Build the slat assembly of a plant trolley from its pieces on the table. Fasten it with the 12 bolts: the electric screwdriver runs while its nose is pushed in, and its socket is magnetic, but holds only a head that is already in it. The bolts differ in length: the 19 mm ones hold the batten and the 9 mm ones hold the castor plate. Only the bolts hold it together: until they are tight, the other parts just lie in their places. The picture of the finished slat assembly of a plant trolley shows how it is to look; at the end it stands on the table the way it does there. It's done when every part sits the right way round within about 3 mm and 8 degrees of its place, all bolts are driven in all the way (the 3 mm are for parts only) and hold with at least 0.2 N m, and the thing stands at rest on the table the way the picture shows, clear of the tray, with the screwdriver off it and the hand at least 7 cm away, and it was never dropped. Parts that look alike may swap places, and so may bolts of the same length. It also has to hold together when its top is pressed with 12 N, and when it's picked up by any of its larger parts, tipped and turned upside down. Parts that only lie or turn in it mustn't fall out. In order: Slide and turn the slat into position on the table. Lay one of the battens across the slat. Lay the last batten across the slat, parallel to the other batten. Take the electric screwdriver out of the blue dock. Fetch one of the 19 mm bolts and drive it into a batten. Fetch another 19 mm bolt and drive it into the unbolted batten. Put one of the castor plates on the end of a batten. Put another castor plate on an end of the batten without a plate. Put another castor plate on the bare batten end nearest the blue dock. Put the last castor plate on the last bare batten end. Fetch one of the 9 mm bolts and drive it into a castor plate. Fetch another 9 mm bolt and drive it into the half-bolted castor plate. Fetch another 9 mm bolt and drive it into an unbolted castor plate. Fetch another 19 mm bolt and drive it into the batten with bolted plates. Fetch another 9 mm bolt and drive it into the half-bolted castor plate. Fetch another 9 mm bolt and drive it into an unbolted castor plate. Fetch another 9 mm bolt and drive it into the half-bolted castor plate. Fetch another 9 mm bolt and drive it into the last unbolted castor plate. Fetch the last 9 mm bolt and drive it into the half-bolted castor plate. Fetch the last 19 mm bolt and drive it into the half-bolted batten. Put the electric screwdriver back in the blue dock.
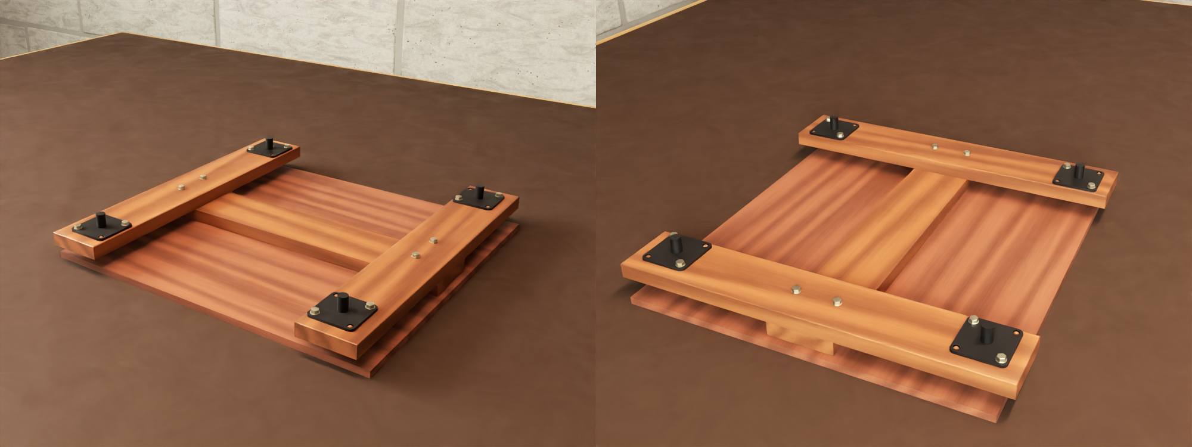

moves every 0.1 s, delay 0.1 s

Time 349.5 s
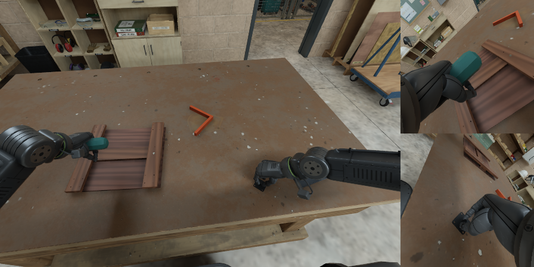C549 R553648320499600500409500541000t513530603i514547604m505537556r492535550l482534545e622562272 L419620333508600501499501400000t514475605i517469598m505464569r492468566l480469565e382593243

R501471498t501504499
R500460498
R500459499
R499465499
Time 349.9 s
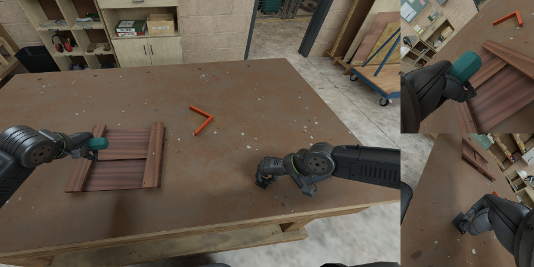C549 R553641320500600500409500541000t513530603i514547604m505537556r492535550l482534545e624560269 L419620333508600501499501400000t514475605i517469598m505464569r492468566l480469565e382593243

R499477500
R500487500
hold
hold
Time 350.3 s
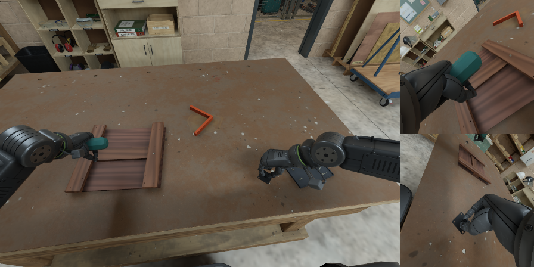C549 R553632320500600500409500541000t513530603i514548604m505537556r492535550l482534545e625558266 L419620333508600501499501400000t514475605i517469598m505464569r492468566l480469565e383593243

hold
hold
hold
B500502500
B500511500
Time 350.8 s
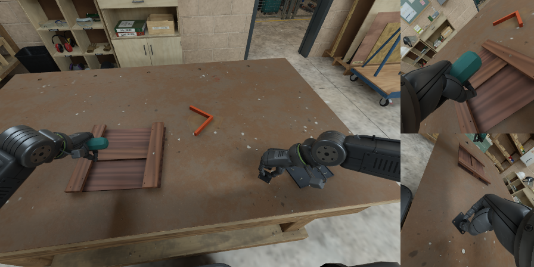C549 R553632320499600500409500541000t513530603i514548604m505537556r492535550l482534545e625558265 L419620333508600501499501400000t514475605i517469598m505464569r492468566l480469565e382593243

B500526500
Rt500503499 B500541500
B500551501
B500557501
